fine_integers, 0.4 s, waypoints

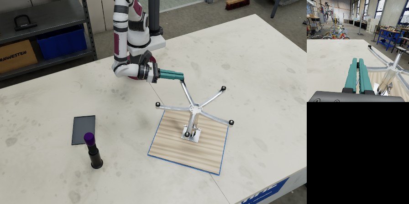R 333 40 217, 38 90 -21, 92 -38 3, 5. Camera 1041 -421 1014, -59 28 -75, 43 90 0
33315,4015,21718,-16726,-11486,-13725,515

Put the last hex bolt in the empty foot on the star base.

33321,4017,21720,-16729,-11493,-13696,2015
